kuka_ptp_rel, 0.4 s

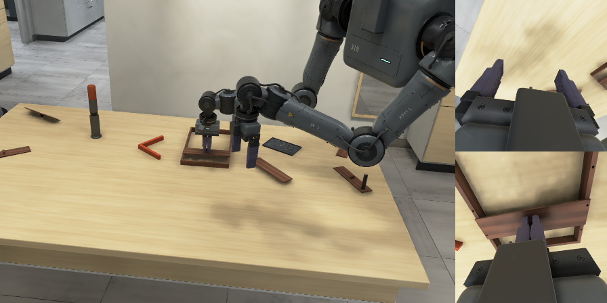R joints 5 4 33 79 -1 -86 85, 397 -481 40, 0 0 -100, -89 46 0, 7. L joints 24 -10 -40 88 19 -114 23, 461 -47 252, 0 0 -100, 0 -100 0, 94. Torso joints 559. Base. Camera 1013 965 893, -39 -79 -48, -91 41 6

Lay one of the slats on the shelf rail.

R: GRIP(21.4)
